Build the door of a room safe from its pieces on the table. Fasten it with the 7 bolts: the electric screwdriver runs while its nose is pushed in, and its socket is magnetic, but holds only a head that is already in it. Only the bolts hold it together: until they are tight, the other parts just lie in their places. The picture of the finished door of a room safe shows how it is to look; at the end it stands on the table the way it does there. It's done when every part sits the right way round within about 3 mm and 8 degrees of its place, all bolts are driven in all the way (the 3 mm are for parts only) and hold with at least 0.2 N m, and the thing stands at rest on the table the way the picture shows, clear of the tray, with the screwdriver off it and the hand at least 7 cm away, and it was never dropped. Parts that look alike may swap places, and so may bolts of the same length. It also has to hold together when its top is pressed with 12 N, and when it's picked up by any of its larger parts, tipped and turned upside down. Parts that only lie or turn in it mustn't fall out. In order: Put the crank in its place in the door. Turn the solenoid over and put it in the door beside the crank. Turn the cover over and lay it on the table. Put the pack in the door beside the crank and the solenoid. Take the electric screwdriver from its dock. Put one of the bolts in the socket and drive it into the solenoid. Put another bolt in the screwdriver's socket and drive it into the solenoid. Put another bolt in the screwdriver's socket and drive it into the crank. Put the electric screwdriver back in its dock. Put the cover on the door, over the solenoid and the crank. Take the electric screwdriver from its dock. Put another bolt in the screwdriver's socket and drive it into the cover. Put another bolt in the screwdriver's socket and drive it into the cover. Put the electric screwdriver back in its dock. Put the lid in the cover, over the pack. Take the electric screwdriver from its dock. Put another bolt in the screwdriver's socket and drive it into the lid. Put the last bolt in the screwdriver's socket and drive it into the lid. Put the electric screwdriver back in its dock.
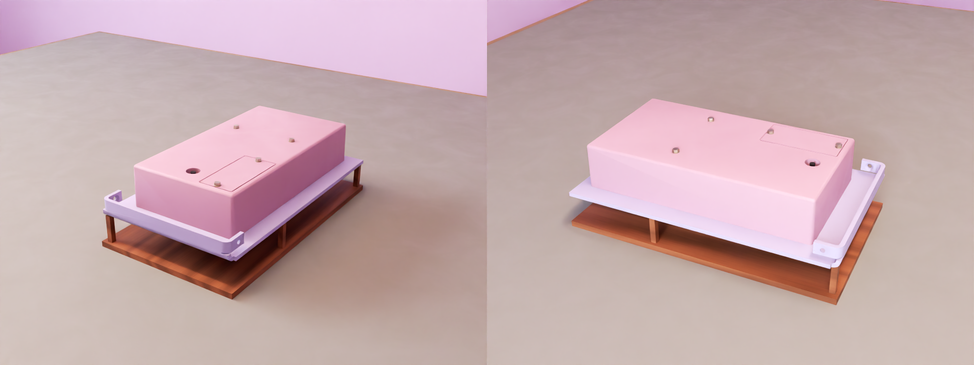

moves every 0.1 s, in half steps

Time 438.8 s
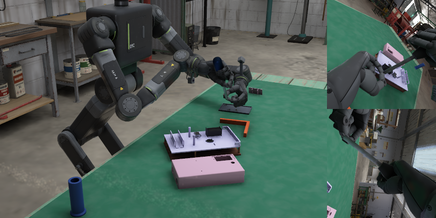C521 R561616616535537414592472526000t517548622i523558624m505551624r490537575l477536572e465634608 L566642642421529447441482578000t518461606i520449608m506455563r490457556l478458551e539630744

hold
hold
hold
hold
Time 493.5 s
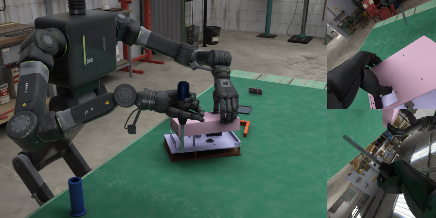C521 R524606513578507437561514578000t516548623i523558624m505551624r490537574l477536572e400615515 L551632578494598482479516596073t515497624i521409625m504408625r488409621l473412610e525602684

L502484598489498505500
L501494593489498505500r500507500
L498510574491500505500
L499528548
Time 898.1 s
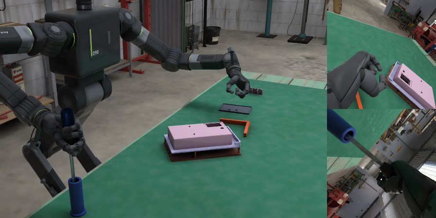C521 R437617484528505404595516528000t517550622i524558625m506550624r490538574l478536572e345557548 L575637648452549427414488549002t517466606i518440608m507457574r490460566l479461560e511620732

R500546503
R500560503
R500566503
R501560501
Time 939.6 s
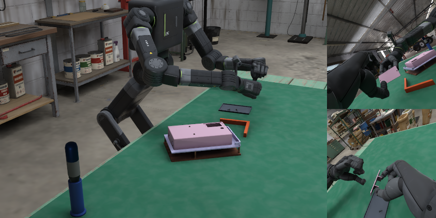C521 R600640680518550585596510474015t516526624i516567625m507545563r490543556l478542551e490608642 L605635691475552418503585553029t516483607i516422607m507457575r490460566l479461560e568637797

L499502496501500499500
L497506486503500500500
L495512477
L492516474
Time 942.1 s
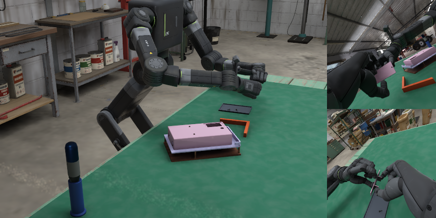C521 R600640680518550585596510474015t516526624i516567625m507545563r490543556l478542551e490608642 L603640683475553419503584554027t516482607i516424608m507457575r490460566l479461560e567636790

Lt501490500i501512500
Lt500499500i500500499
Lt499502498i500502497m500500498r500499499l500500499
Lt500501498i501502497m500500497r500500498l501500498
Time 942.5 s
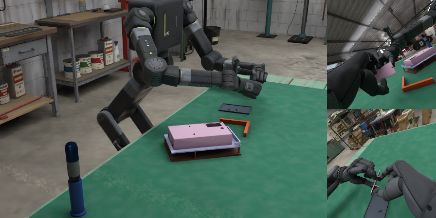C521 R600640680518550585596510474015t515526624i516567625m507545563r490543556l478542551e490608642 L603640683475553419503584554018t517477607i517431608m507457574r490460566l479461560e567636790

Lt500497498i501505499m500500497r500500497l501500497
Lm500500497r500500497
Lm500500497r500500497l500500498
Lt500496499i500505499m500500497l500499498
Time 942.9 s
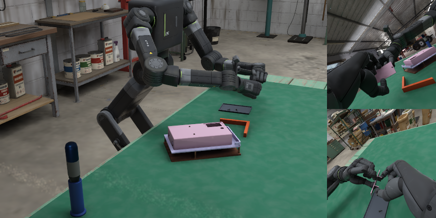C521 R600640680518550585596510474015t515526624i516567625m507545563r490543556l478542551e490608642 L603640683475553419503584554018t517477607i517431608m507457570r490460562l479461557e567636790

Li500506498m500500497r500499497l500499498
Rt502510497i501489497 Lt501495498i501507498m500500497l500499498
Rt500504499i500496499 Lm500500497r500499497l500499498
R499496501t500499500i500501500 Lt500494497i501507497m500500497l500499498
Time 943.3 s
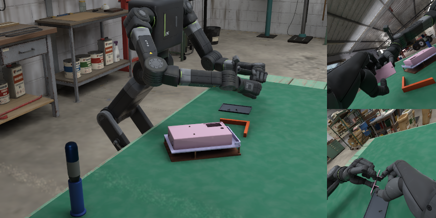C521 R600640680518550585596510474016t515525624i515567625m507545563r490543556l478542551e490608642 L603640683475553419503584554018t517477607i517432608m507457566r490459559l479460554e567636790

Rt500499500 Lr499499498l500499498
Rt500498500i500502500 Lm500499498r499499498l500499498
Rt500498500i500502500
Rt500495500i500504500m500500501r500499501l500500501 Lr500499499
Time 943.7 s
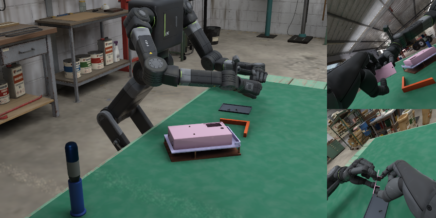C521 R600639680518550585596510474019t515524624i515570625m507545563r490543556l478542551e490608642 L603640683475553419503584554018t517476607i517432608m507456564r490458557l478459552e567636790

R499498501i500504500m500499505r500498503l501498503 Lm500499499r500499499
Rm500498507r500499503l501497504 Lt500497498i501505498
Rm500498508r500498506l500499503 Lt500498499i501504499m500500501r500500501l500500501
Rm500500506r500500504l500499502 Lm500501503r500501502l501501502
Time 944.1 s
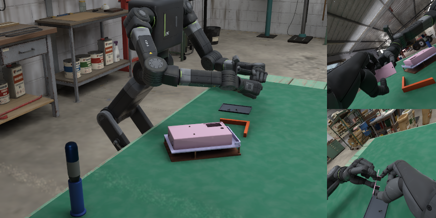C521 R600639680518550585596510474024t515520624i515574625m507543568r490542559l479540554e490608642 L603640683475553419503584554018t517476607i517431608m507455563r490457556l478458551e567636790

R499496501m500501504r500499503l500500502 Lr500501503
R500496500m500501503r500500502 Lm500501503l501501502
R500494497r500500502l500500502 Lm500500502
Rr500500502 Lr500500501
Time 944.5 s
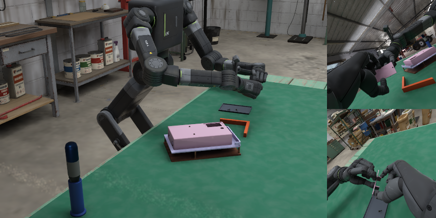C521 R600639680518550585596510474025t515519624i515575625m507543574r490541564l478539557e490608642 L603640683475553419503584554017t517476607i517432608m507456567r490459559l479460554e567636790

R497494497r500500502l500500502
R497494497
R497494497l501500502
hold
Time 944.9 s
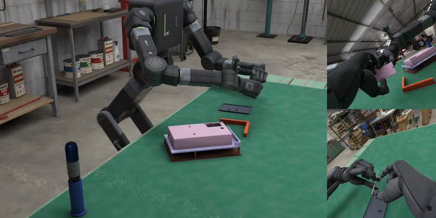C521 R600638679518550585596510474025t515519624i515575625m507544574r490541565l478539559e490607641 L603640683475553419503584554017t517476607i517432608m507456567r490459560l479460554e567636790

hold
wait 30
R499496499 L500496503
R496492490 L501492510
R495486480 L505488517503500500500
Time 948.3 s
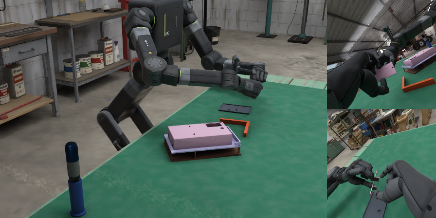C521 R599638677518550585596510474025t515519624i515575625m507544574r490541566l479539559e490607641 L603640684475553419503584554017t517476607i517432608m507456567r490459560l479460554e567636791

R495482474 L511482529511496500500
R496482476 L516478534521492499500t501498498e534486553
R497488486 L523478539538488499500
L530482537550484500500
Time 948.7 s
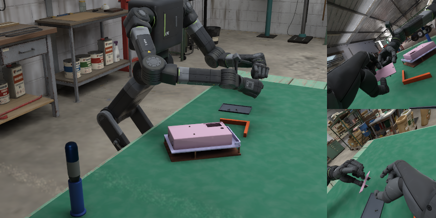C521 R599635673518550585596510474025t515519624i515575625m507544574r490541566l479539559e489606640 L606637689479564427500575566015t518475606i518433608m507456567r490459560l479460554e573634800

R500498503 L533486535550484500500t499497499i500506498
L532490530541486499500t499496500i500505499m500500499r500500499
L496498498497502500500t500496500i501505499m500500498l500499499
Lt501495500i501505499r500499498l500499498
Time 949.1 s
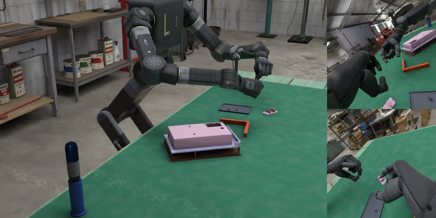C521 R599635673518550585596510474025t515519624i515575625m507544574r490541566l479539559e489606640 L610637693483577439497562579008t517471605i518440606m507456566r490459559l479459554e582627805

L482504490484504501500t501495499i501505499m500499498r500499498
Lt500495499m500499498r500499498l500499498
Lt500495499m500499498r500499498
Lt500501502i499494503m500501507r500502506l501502505
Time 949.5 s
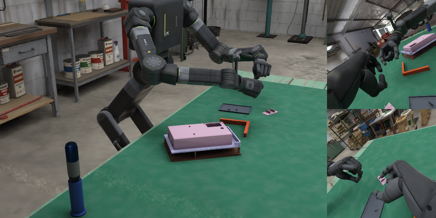C521 R599635673518550585596510474025t515519624i515575625m507544574r490541566l479539559e489606640 L610637693483576437497563577000t518465604i519444605m507455564r490457557l478458552e580629805

Lm500501508r500502506
Li499495502m500500507
Lm500500505r500500502
Lr500500502l500500502
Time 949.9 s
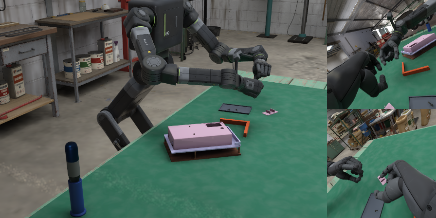C521 R599636673518550585596510474025t515519624i515575625m507544574r490541566l479539559e489606640 L609637692483576437497564577005t518467606i518438608m507456573r490459563l479461557e579629805

Lm500500502r500500502
Lr500500502
Lr500500502l500500501
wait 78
Rt501498500i500501500
R504500504497498500500t501496500i500503500 L503498509501500499500
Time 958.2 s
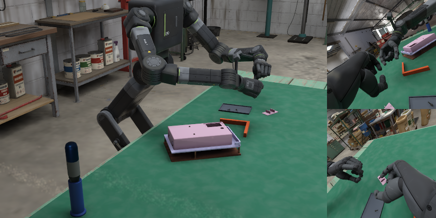C521 R599636673518550585596510474026t515519624i515575625m507544574r490541566l479539559e489606640 L609637693483576437497564577005t518468606i518438608m507456574r490459566l479461559e579629805

R510504507493494498500t500497500 L508496517504498499500
R521512516482486495500 L519496534514494497500
R532520525470480492500 L529494550524488496500
R540524533459470489500 L539494570537482495500
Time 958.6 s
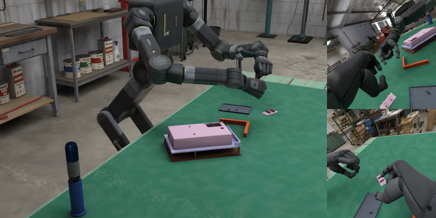C521 R602638675513558580598505481029t515516624i515577625m507544574r490541566l479539559e495606642 L613637698486581443494557582005t518468606i518438608m507456574r490459566l479461559e582627809

R546526536451464486500 L543492583548478493500
R547526538445460486500 L548494590557476493500
R546524536444460487500 L548494590558474491500
R542524535444460487500 L545498584551476493500
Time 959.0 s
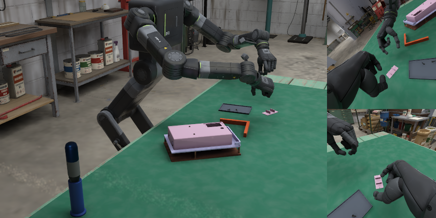C521 R612646683500585553599493511029t515516624i515577625m507544574r490541566l479539559e510603648 L624636718498597478480522596005t518468606i518438608m507456574r490459566l479461559e590616818

R542524535444458485500 L539498573541480494500
R542526535444458485500 L530500554530488496500
R543526536445460486500e567472547 L520498536518494499500
R542528535449464488500 L511498520510496499500
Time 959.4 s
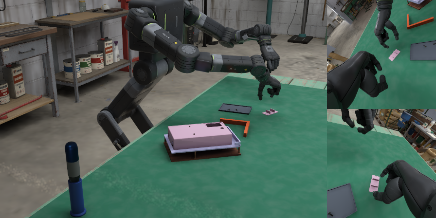C521 R620653689498598518591494541029t515516624i515577625m507544574r490541566l479539559e524599657 L630637729501600496473505596005t518468606i518438608m507456574r490459566l479461559e594610821

R540528533455468488500
R531524526466476491500
R521518519479484492500 L497496500
R510508507490494496500
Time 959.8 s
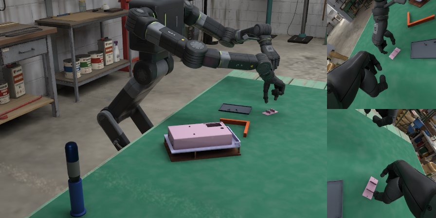C521 R626658693503600498583499555029t515516624i515578625m507544574r490541566l479539559e532596666 L630637730502600496472504596005t518468606i518438608m507456574r490459566l479461559e594610822

R503502503496498498500
R497498500
hold
hold
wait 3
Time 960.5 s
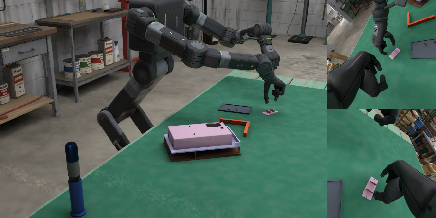C521 R627658693503600497583499556029t515516624i515577625m507544574r490541566l479539559e533596667 L630637730502600496472504596005t518468606i518438608m507456574r490459566l479461559e594610822

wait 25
R499500499
R499508499
R499518499
R497534497
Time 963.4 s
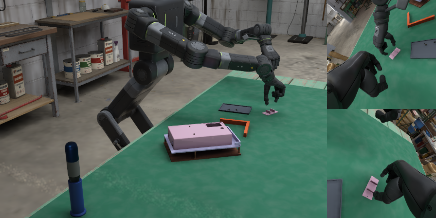C521 R627660693503600497583499556029t515516624i515577625m507544574r490541566l479539559e533597668 L630637730502600496472504596005t518468606i518438608m507456574r490459566l479461559e594610822

R496542496
R494542497
R497534500
R499524501
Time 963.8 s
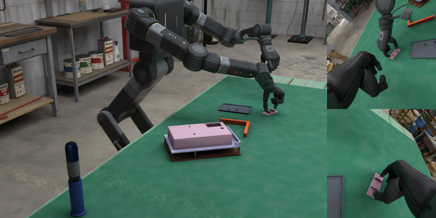C521 R627669692503600497583499555029t515516624i515577625m507544574r490541566l479539559e534601672 L630637730502600496472504596005t518468606i518438608m507456574r490459566l479461559e594610822

R497516503
R496508501
hold
hold
hold
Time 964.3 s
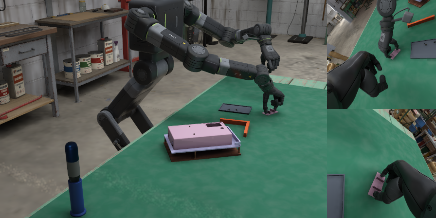C521 R627670693503600497583499555029t515516624i515578625m507544574r490541566l479539559e534602673 L630637730502600496472504596005t518468606i518438608m507456574r490459566l479461559e594610822

hold
Rt500502500i500498500
Rt500508500i500493500
Rt500512500i500488500
Rt500511500i500488500
R497498500
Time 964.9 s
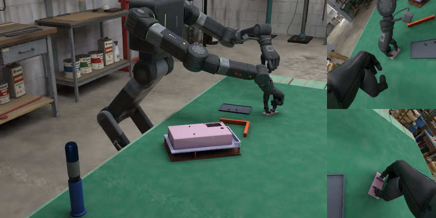C521 R627670692503600497583499555016t515525624i515568626m507544574r490541566l479539559e534602673 L630637730502600496472504596005t518468606i518438608m507456574r490459566l479461559e594610822

Rt500501500i500497499m500500499
Rt501507498i501492497m500500497r500500498l500500498
Rt501512497i502488496r500500497
Rm500500497l501500497
Rt501515497i502486497m500500497r500500497
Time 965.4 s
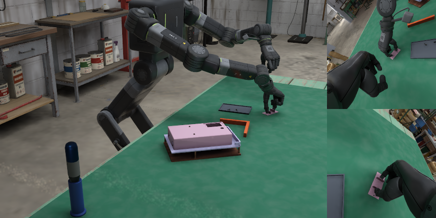C521 R627671693503600497583499555015t515525624i515567625m507544571r490541563l479539557e534602673 L630637730502600496472504596005t518468606i518438608m507456574r490459566l479461559e594610822

Rm500500497r500500497l501500498
Rm500500497l500500498
Ri502486496m500500497r500500497l500500498
Rm500500497l500500498
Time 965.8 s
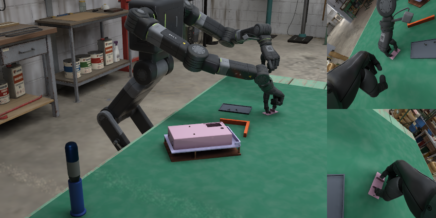C521 R627670693503600497583499556015t515526624i515567626m507544568r490541561l479539555e534602673 L630637730502600496472504596005t518468606i518438608m507456574r490459566l479461559e594610822

Rm500500497r500501497l500501498
Rm500500497l500501498
Rl500501498
Rm500501498r499501498
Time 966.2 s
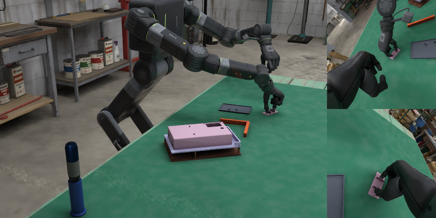C521 R627670693503600497583499555015t515526624i516567625m507544563r490542557l479541552e534602673 L630637730502600496472504596005t518468606i518438608m507456574r490459566l479461559e594610822

Rl500501499
Rr499501499
Rt502514496r500501499
hold
hold
Rr500501500
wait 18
R497492500
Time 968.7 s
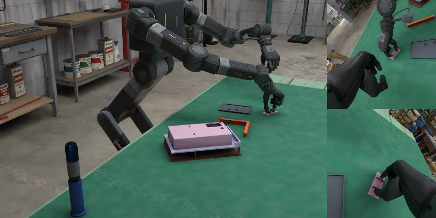C521 R627670693503600497583499555015t515525624i516567625m507545563r490543556l478542551e534602673 L630637730502600496472504596005t518468606i518438608m507456574r490459566l479461559e594610822

R497482500
R497462500
R497442500
R496422498e495462466
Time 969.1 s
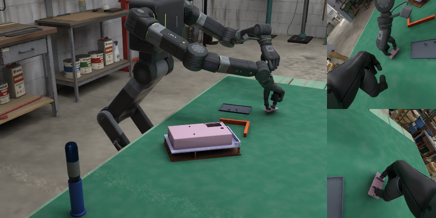C521 R627665693503600497583499555015t515525624i516567625m507545563r490543556l478542551e533600670 L630637730502600496472504596005t518468606i518438608m507456574r490459566l479461559e594610822

R497406497
R494396497
R493394501
R494400503e499450476
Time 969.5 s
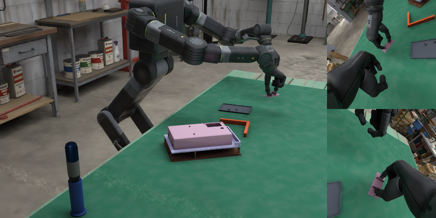C521 R626646692503600497583499555015t515525624i516567625m507545563r490543556l478542551e532591663 L630637730502600496472504596005t518468606i518438608m507456574r490459566l479461559e594610822

R497414503
R501434501
R501454501
R500476500
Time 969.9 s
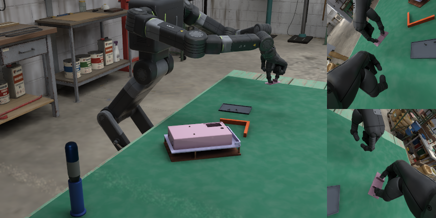C521 R626632693503600497583499555015t515525624i516567625m507545563r490543556l478542551e532584661 L630637730502600496472504596005t518468606i518438608m507456574r490459566l479461559e594610822

hold
hold
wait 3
Rt501514496
B500495500
